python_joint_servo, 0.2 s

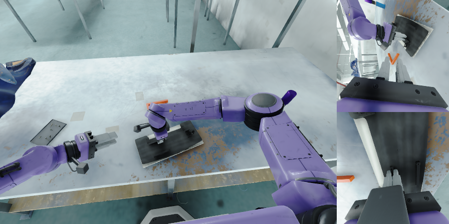R joints 84 19 74 90 59 85 -56, 469 -15 29, 1 0 -100, -96 -26 -1, 6. L joints 37 91 117 134 -44 -16 28, 426 165 167, 46 -78 -42, -22 37 -91, 20. Torso joints 729. Base. Camera 125 -10 678, 61 -8 -78, -14 -99 0
right.servo_j([1.461, 0.324, 1.287, 1.579, 1.024, 1.489, -0.976])
right.gripper.move(0.006)
left.servo_j([0.651, 1.580, 2.034, 2.335, -0.766, -0.276, 0.495])
left.gripper.move(0.020)
torso.move(0.729)
base.move(0.000, 0.000, 0.000)

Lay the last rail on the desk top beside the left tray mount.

right.servo_j([1.465, 0.327, 1.288, 1.581, 1.025, 1.493, -0.979])
right.gripper.move(0.000)
left.servo_j([0.652, 1.580, 2.034, 2.334, -0.761, -0.278, 0.491])
